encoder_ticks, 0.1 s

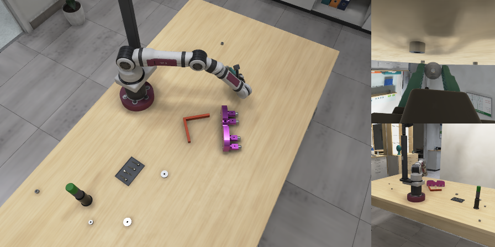R joints -24 80 55 28 102 13, 322 374 32, -62 66 -42, -74 -67 4, 31. Camera 629 -577 1158, -25 43 -87, 86 51 0
1772,2959,2676,2361,3213,2197,31

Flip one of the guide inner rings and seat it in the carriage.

1802,2844,2806,2346,3093,2339,21
